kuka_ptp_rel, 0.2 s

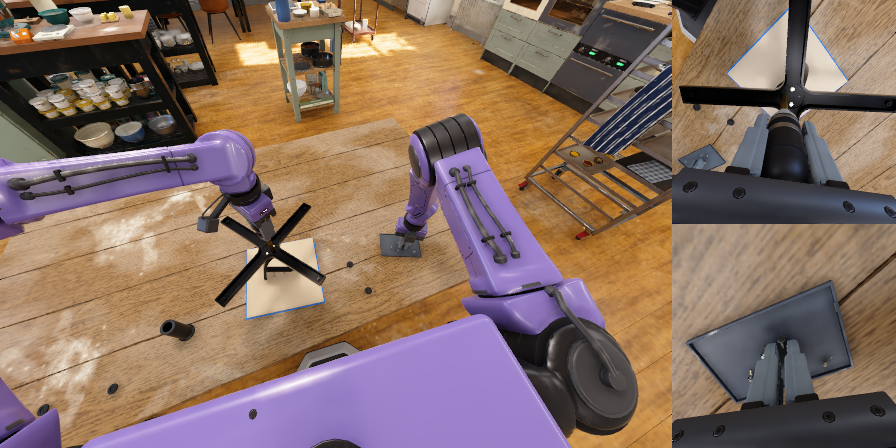R joints 107 1 -20 94 59 -32 162, 442 -370 16, -5 3 -100, -50 -87 0, 10. L joints 122 30 66 109 -40 -90 42, 439 72 310, 1 0 -100, 82 57 1, 35. Torso joints 807. Base. Camera 117 -18 751, 54 -15 -83, -27 -96 0

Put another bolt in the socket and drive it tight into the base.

R: PTP_REL {A1 0.85, A2 -0.19, A3 -0.13, A4 0.75, A5 -0.07, A6 -0.15, A7 0.03}
R: GRIP(9.9)
L: PTP_REL {A1 0.44, A2 0.13, A3 0.10, A4 0.11, A5 0.50, A6 -0.29, A7 0.05}
L: GRIP(24.7)
